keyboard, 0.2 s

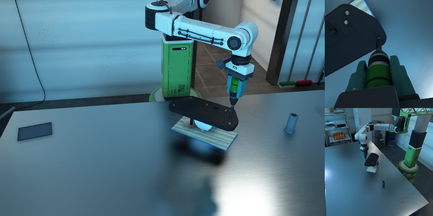R 277 556 961, 0 100 0, 60 0 -80, 36. Base. Camera 844, 0 55 84, 100 0 0

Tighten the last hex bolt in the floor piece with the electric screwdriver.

> a1 f8 x36
